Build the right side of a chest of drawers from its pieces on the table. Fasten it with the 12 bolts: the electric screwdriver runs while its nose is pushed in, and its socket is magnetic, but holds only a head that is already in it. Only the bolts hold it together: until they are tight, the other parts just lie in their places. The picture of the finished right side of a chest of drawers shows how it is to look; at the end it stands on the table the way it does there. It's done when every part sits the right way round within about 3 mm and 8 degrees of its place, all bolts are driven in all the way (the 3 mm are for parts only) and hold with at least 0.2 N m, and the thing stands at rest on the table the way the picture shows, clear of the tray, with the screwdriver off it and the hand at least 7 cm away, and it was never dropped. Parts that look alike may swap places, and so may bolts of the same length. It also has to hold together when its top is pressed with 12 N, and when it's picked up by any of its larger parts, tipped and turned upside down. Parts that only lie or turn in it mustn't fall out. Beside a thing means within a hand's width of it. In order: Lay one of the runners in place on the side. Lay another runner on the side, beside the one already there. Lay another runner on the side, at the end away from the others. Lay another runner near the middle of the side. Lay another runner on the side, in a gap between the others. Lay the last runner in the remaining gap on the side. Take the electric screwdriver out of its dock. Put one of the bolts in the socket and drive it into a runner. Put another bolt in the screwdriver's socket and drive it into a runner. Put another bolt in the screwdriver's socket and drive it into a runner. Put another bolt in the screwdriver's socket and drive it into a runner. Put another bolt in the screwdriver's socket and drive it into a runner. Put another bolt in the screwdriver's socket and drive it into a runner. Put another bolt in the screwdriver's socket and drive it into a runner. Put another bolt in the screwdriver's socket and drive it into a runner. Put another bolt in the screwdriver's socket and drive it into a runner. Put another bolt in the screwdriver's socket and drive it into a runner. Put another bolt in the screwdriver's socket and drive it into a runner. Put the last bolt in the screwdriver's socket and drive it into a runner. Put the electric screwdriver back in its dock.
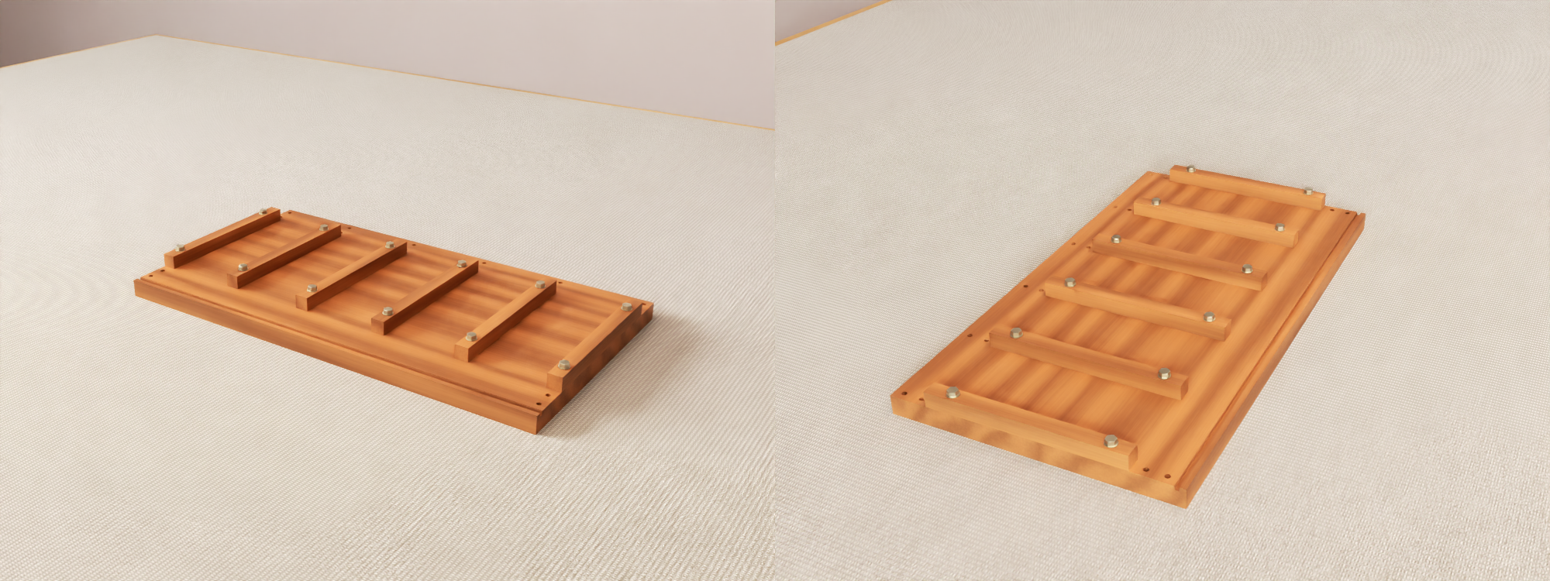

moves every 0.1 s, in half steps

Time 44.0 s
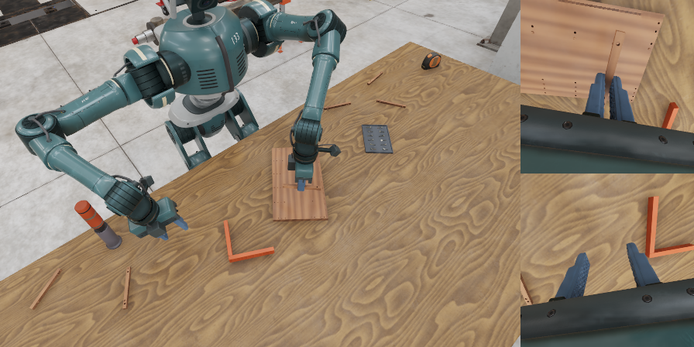C550 R426685354523596516591473531050e355622391 L515696395498600498495498400009e535607463

R420532438490510515500 L509540488506488491500e492548479
R420530438490510515500 L504530495502494496500
R419528437490510515500 L501520497
R420526438490510515500 L501508497
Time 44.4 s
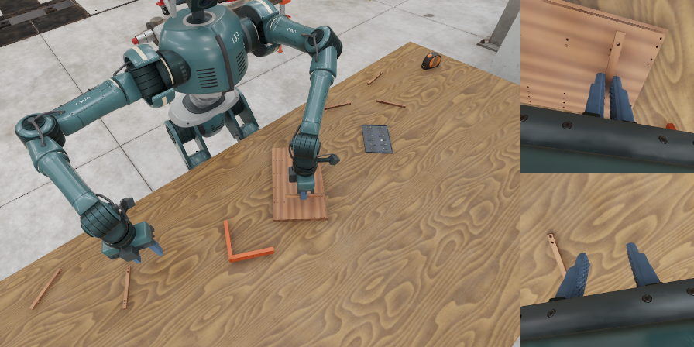C550 R408692340513599509596485526050e354623392 L516703393502600502501502400009e534614459

R419524437490510515500 L500502500
R430528442489510513500
R446534453490508511500
R464538468494506509500
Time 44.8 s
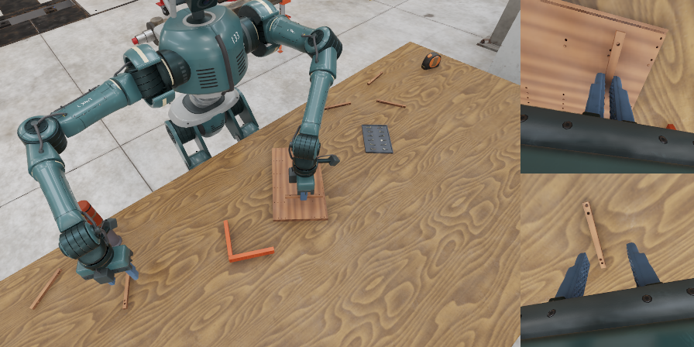C550 R393698328504600501598496519050e355624391 L516703393502600501501501400009e534614459

R481538484
R494530494
R500518500
R501508502
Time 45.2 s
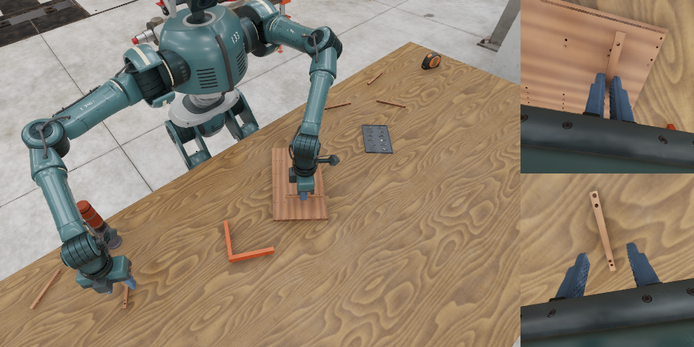C550 R391705326502600500598498518050e357625389 L516703393502600501501501400009e534614459

hold
hold
hold
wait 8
L498502501
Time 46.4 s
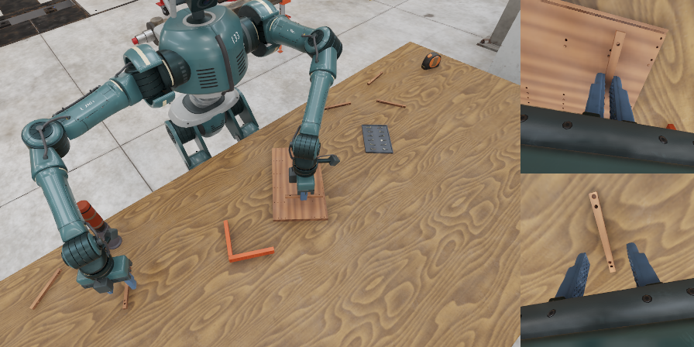C550 R391705326502600500598498518050e357625389 L516703393502600501501501400009e534614459

L497506502
L491510501
L484514500
L482518501
